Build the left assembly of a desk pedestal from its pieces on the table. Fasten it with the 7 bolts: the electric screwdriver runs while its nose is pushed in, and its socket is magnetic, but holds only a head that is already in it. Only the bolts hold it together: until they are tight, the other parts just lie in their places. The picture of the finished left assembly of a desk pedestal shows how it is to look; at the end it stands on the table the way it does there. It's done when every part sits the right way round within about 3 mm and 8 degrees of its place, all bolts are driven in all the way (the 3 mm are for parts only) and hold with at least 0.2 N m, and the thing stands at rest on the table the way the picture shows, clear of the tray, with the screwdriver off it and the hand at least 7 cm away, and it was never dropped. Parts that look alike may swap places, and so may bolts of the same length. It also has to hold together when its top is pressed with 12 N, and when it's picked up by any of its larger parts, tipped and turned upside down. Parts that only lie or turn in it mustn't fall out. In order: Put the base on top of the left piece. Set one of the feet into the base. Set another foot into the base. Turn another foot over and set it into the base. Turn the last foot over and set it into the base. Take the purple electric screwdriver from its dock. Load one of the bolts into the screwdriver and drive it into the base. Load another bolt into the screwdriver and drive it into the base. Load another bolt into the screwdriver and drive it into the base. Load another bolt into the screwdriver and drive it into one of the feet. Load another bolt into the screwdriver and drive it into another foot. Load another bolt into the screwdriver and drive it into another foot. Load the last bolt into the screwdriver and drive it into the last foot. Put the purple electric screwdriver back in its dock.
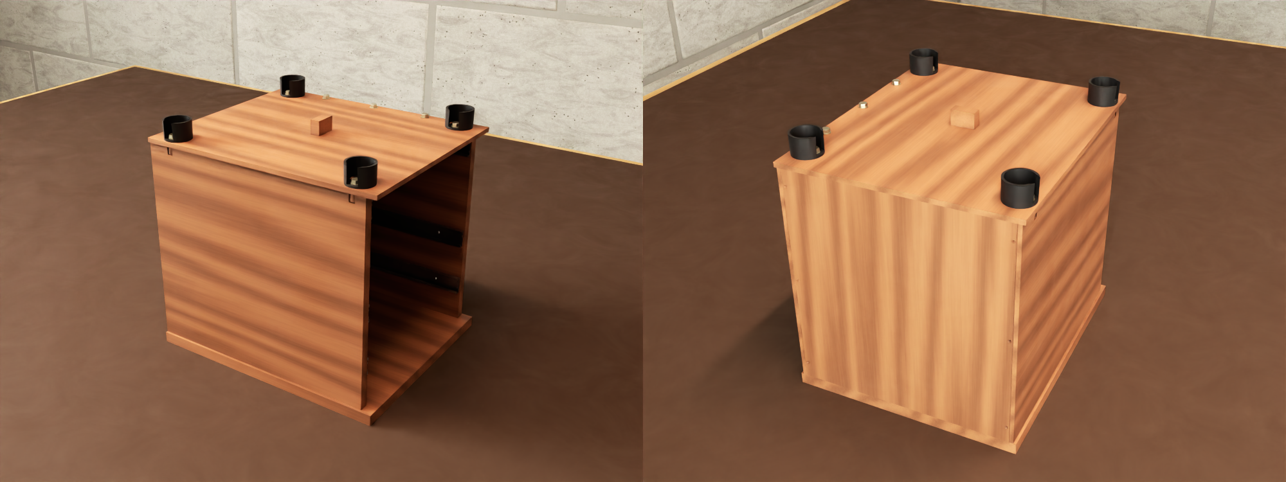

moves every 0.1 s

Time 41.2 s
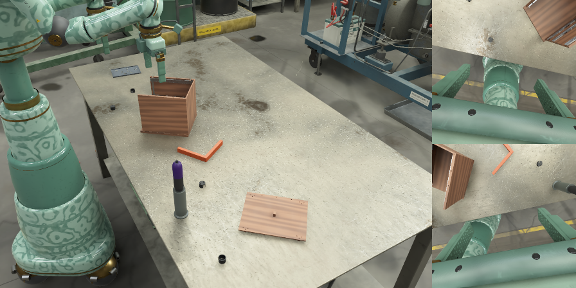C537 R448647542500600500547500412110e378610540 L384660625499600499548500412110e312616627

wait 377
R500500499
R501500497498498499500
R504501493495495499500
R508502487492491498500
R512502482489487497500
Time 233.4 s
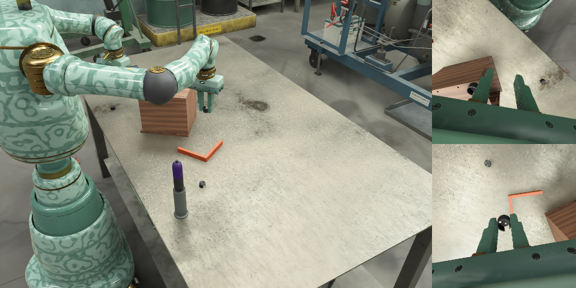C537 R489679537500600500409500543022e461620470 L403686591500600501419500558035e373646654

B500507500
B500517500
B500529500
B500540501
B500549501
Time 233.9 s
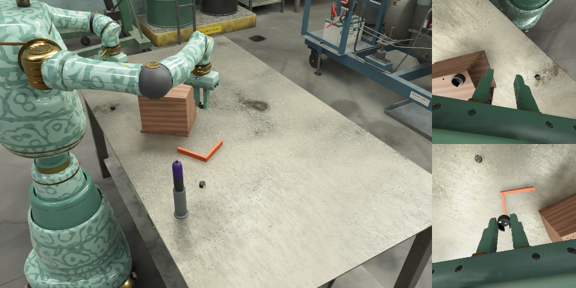C537 R484679547500600500410500543022e456620480 L398686601500600501419499558035e367646664

B499555500
B499558500
B500558501
B500556501
B500552501
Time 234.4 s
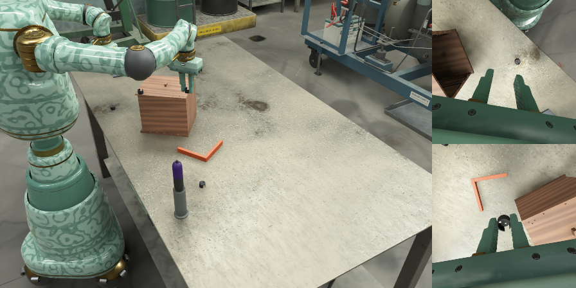C537 R470679573500600500409500542022e443620506 L384686627500600501419500558035e353646690

B500544500
B500534500
R501500498 B499523500
B500511500
hold
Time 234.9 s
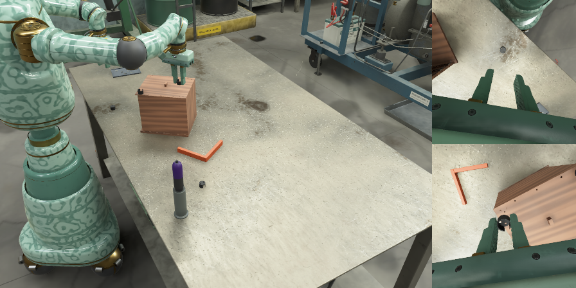C537 R462679587500600499409501542022e435620520 L376686641500600501419500558035e346646704

hold
hold
hold
hold
hold
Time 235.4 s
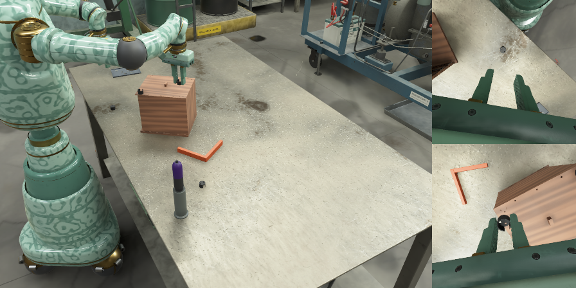C537 R462679587500600500409500542022e435620520 L377686640500600501419500558035e346646704

hold
hold
hold
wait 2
R500498500 L500502500
R500493500 L500509499
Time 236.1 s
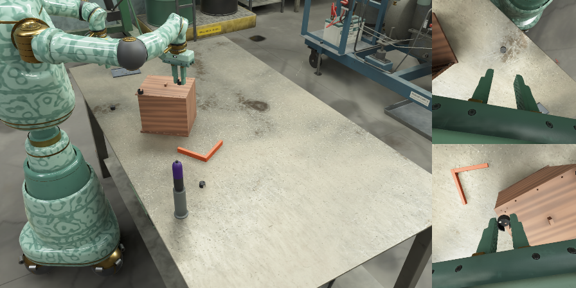C537 R463679587500600500409500542022e435619520 L377687640500600501419499558035e346647703

R500488500 L499519499
R500486500 L498531499
R500490500 L498539500
R500506501 L499545500e476540488
R500522500 L500546500
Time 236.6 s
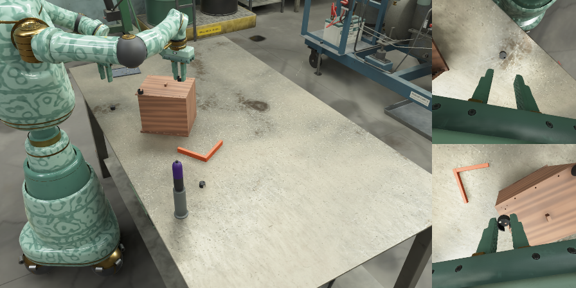C537 R463677587500600499409500542022e435618520 L377706640499600501419499558035e339660700

R500528500 L500546500
R500524500 L500545499
R500517500 L499543499
R500511499 L500538499e481523486
R500505499 L500529500
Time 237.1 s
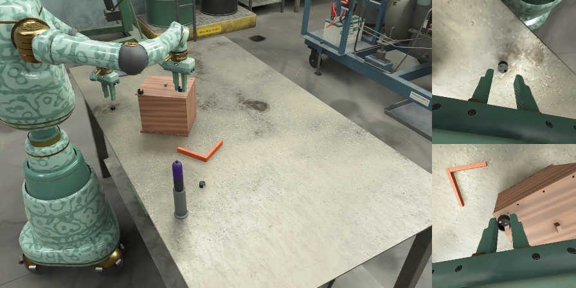C537 R463687587500600500409500542022e435624521 L377727640499600501419499558035e328675692

L500519500
L500509500
hold
hold
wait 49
R499501500
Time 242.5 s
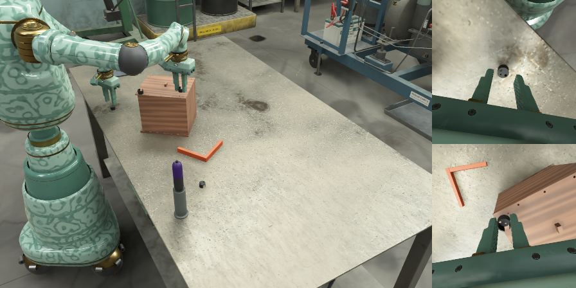C537 R463687587500600500409500542022e435624521 L377731640500600501419500558035e326678691

R499502500500499500500
R500504500
R500505501
R499506501
R498505501
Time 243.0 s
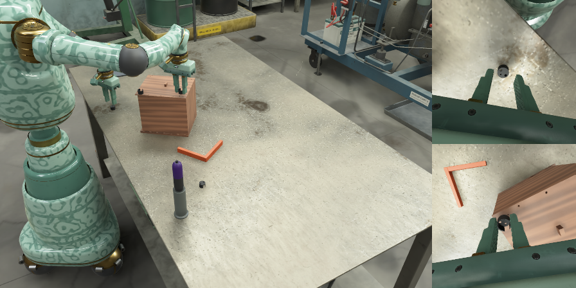C537 R463689587500600500409500542022e435625521 L377731640500600501419500558035e326678691

R499505500
R499505500
R500505500
R500505500
R500505500
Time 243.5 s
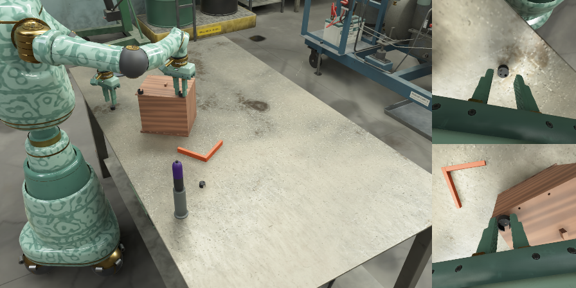C537 R463692587500600500409500542022e435627521 L377731640500600501419500558035e326678691

R499505500
R499504500
R499504500
hold
R500500500
hold
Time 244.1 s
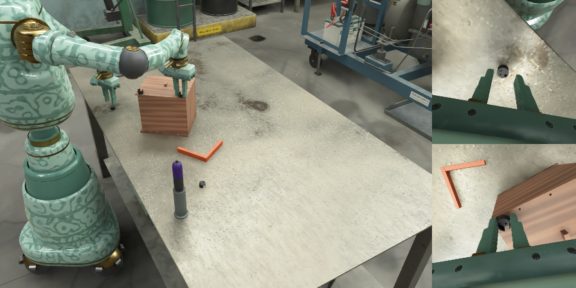C537 R463693587500600500409500542022e435627521 L377731640500600501419500558035e326678691

hold
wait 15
R499500500
R499501499500499500500
R500502498
hold
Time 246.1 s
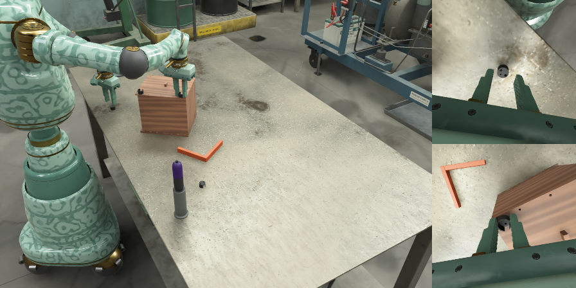C537 R463693587500600500409500541022e435627521 L377731640500600501419500558035e326678691

R500502499500500500500
R500503499
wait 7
Re498513499
hold
hold
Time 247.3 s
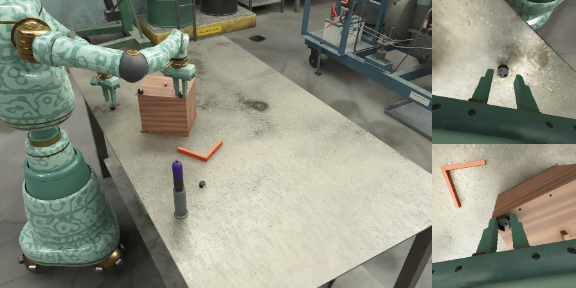C537 R463693587500600500409500541022e435630521 L377731640500600501419500558035e326678691

hold
hold
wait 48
R499502499 L501504501
R499501499500500500515 L502510501
R499500499500500500512 L502513501500499500500
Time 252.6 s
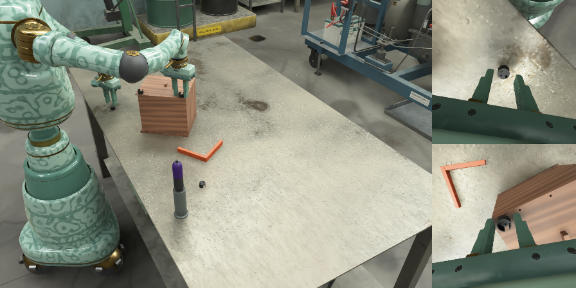C537 R463693587501600500409500541037e435630521 L377734640500600501419499558035e325678690

L501514501
L500513501
L499512500500500500464
R500494500 L500508499
R500486499
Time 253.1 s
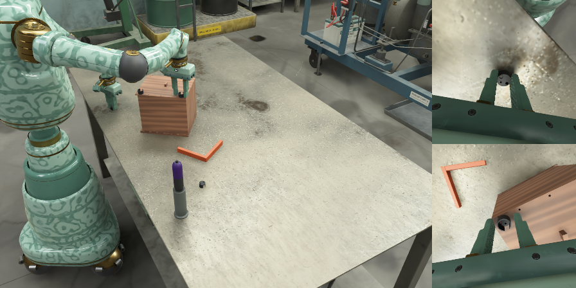C537 R463692587501600500409501540034e435630521 L377739640500600501418499557021e324680688

R500478500
R500473500 L500501500
R500474500
R501479500
R501488500
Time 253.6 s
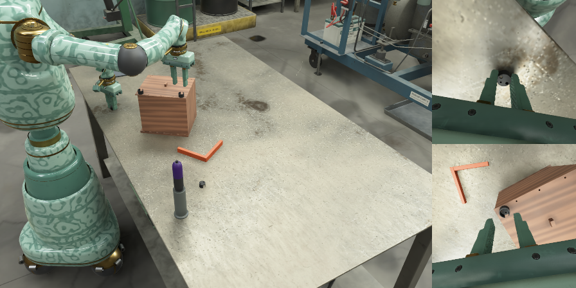C537 R463680587501600500409501541034e435624520 L377739640500600501418499557021e324680688

hold
R500499500
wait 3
R499500500500500501506
R497499502502505502500 L500496500
R494497504504512503500 L500489500
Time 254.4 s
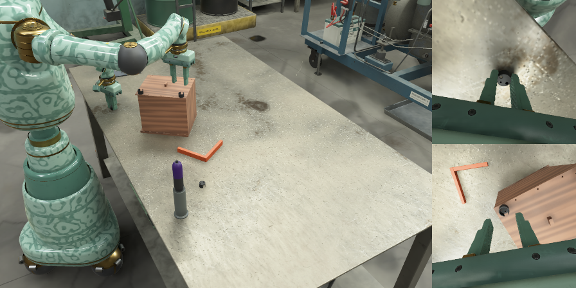C537 R463679587499600501410499543040e435624520 L377739640500600501418499557021e324680689

R490495507507520505497 L502480500495497497500
R487494510510527507500 L505473498490494495500
R485493512511531510500 L510468496484491493500
R484492512510533512500 L515464495481489492500
R484492512509533515500 L518462495479489492500e486494511
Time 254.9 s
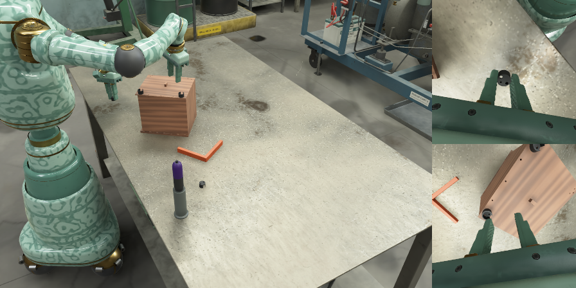C537 R456676592490598519441479578037e434623515 L381724639510598482413518546021e320676695

R483492512509532516500 L519462495478489493500
R484492512508532517500 L520461495477489494500
R484492512508532519500e496499488 L520460495477489494500
R484492512507531520500 L519460495477489495500
R483491512506529522500 L518460495476490496500
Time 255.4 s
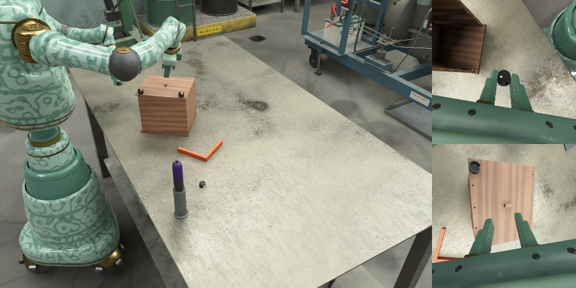C537 R448672599478588542502457590037e432623509 L392704636527582450410540516021e315674699

R483491512505528523500 L518459496476491496500
R484491512504527525500 L518459496476491496500e495503496
R485491512503526526500 L518458496475492497500
R485491512503525527500 L518458496474493498500
R484491512502524528500 L517459498474494499500
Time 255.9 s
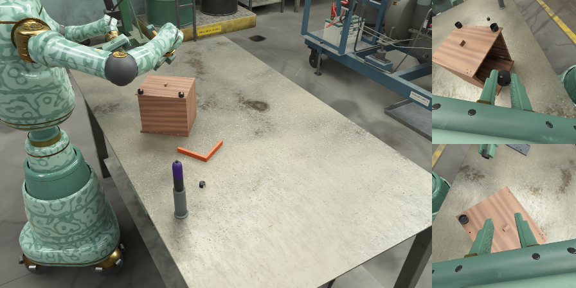C537 R440668605467572561561467572037e430625505 L401683634540553425412544484021e313674699

R484490511502523529500 L516459499474495499500
R485490511501521531500 L515458499475496499500
R484489511501520532500 L515458499475496499500
R485489511500518532500e498503496 L515462499477497500500
R485490510500517533500e497508496 L513467499479499500500
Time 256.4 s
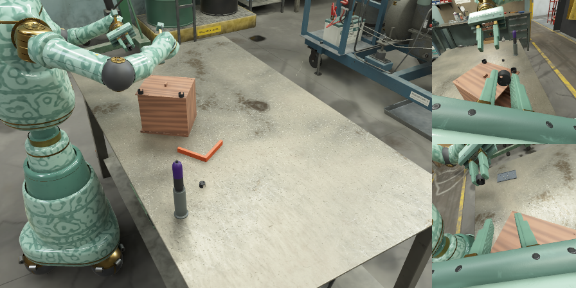C537 R432663611459551576590511541037e428627502 L409662634547516413414533460021e316678694

R485490510499515534500e496517497 L510475499484499500500
R484490510499513535500e494524498 L507482499489499500500
R483489510499511535500e494527500 L503490499494500500500
R484489510498510535500e493528501
R485490511498508536500e492529503
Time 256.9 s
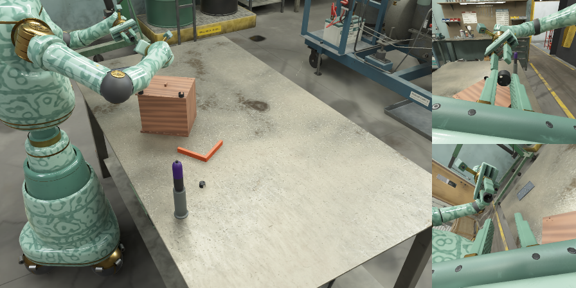C537 R424657617454526585573565519037e426638501 L412653634547501412414525455021e320679691

R486491512498506536500e492530505
R488493512498504535500e491532508
R491495513498503533500e491533511
R493496513499502524500e492527512
R493498513500501512500e495520512
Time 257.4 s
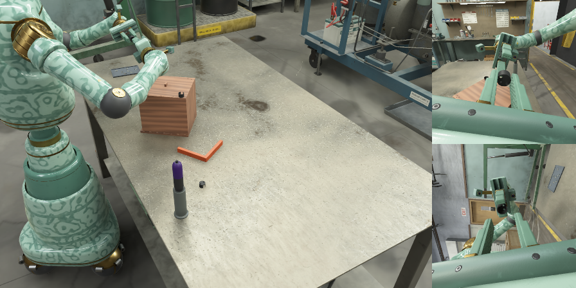C537 R418654623453502588526596512037e421654506 L412654634547501412414525455021e319679691

R495499509500500504500
hold
R499499500
hold
hold
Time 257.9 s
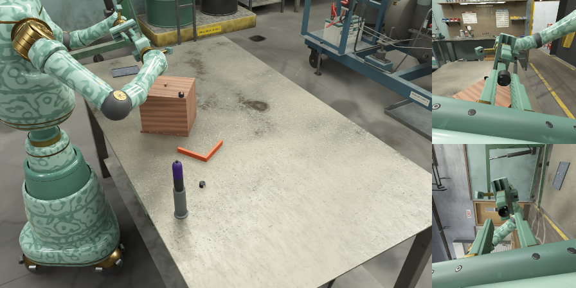C537 R417654625453500588523597512037e421656508 L412653634547501412414525455021e319679691

hold
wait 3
R499500502
R494500509e499509508
R490499516
R489498519e498514517
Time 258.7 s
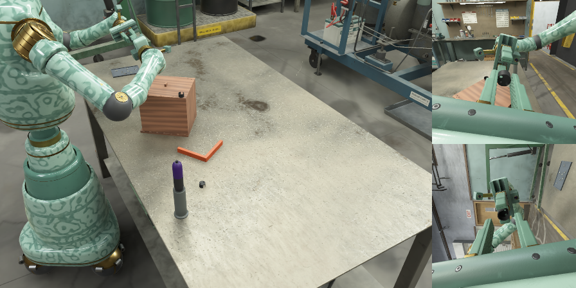C537 R414654630453501588523597512037e421658511 L412654634547501412414525455021e320679691

R490498517
R491500514
R493500512
hold
R499499502
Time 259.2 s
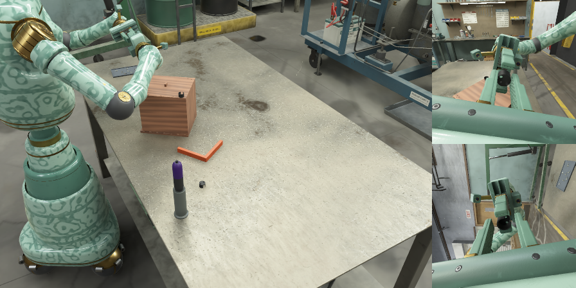C537 R411654636452501588523597512037e421661517 L412654634547501412414525455021e319679691

R500499500500500500464
hold
hold
hold
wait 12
L500500500500500500515
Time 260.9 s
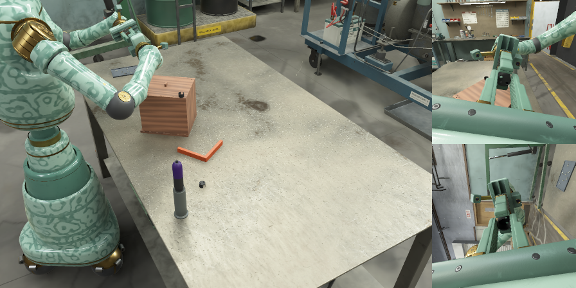C537 R411654636452501588523597512022e421661517 L412653634547501412414525455021e319679691

L500500500500500500513
hold
hold
L499499500
L497499504
L494499509
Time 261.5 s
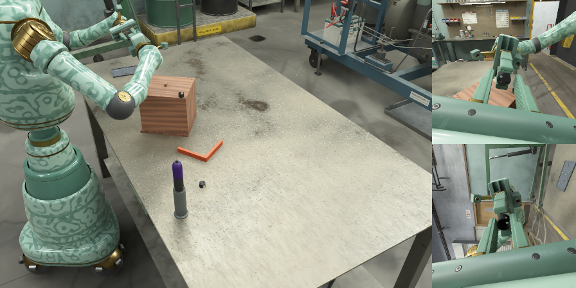C537 R411653636452500588523597512022e421661517 L412653634547501412414525455034e319679691

L491500516
R499500499 L488501522501500500500
R502500493 L485503526509500500500
R507500485500500498500 L483506527520501500500
R514504483496499488500 L480508528526502501500
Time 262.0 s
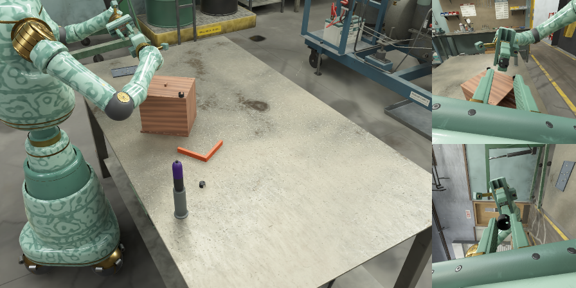C537 R413654633453501588524597512022e421661515 L406655646547513413414531459034e312674700

R520509486492498477500 L478512529527503501500
R527514493489496469500 L477514529527504501500
R532517498488494466500 L477514529526505502500
R534518500487492466500 L478512528526506502500
R535518499486490467500 L477512528526507503500
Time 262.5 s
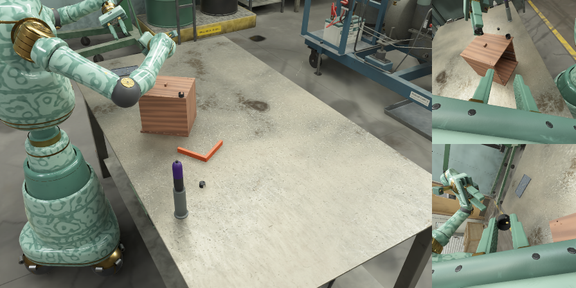C537 R427661630456540580568573501022e429648517 L394662661540553426411543483034e305658712

R535518497486488468500 L477512529526508503500
R534517497486486469500 L477512530526509504500
R534516496485484471500 L477512530526509505500
R534516496484482472500 L477511530525510505500
R534516495483480473500 L476510530524511506500
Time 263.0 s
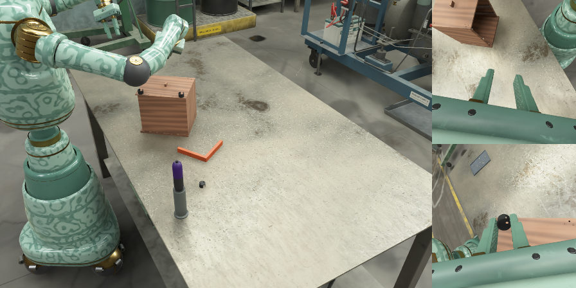C537 R445670628469578555595529511022e435637531 L382668676526584452409537516034e301645718

R533516495482479475500 L476510530524511507500
R533515495481478477500 L476509530524511507500
R534514495480477479500 L476508528523511508500
R532513496480477481500 L478507526520510508500
R529512496481478484500 L482506523517509508500
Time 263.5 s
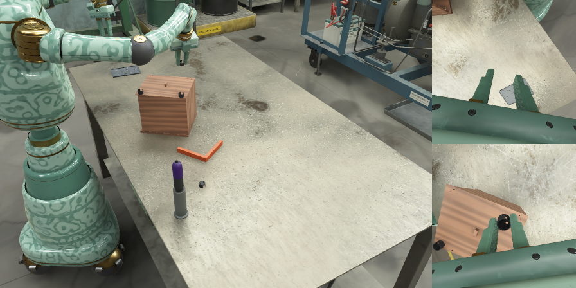C537 R463678625490598516589502545022e436629552 L370673692508599487411513544034e299637721

R519513497485483489500 L486504518513507507500
R508514498490490493500 L490502512509505505500
R501510499496495496500 L494501506505503503500
R499504500499498499500
hold
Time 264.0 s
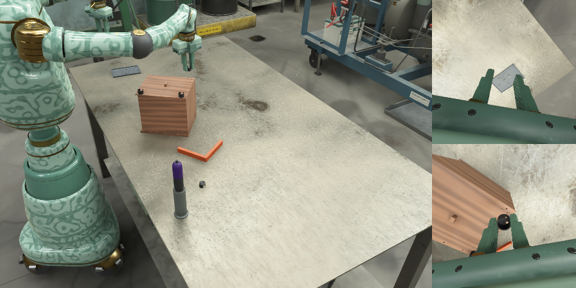C537 R468683624500600500580500560022e433629560 L365674698500600501415500552034e299635721

hold
hold
R499500500
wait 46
R500501500
R500504500
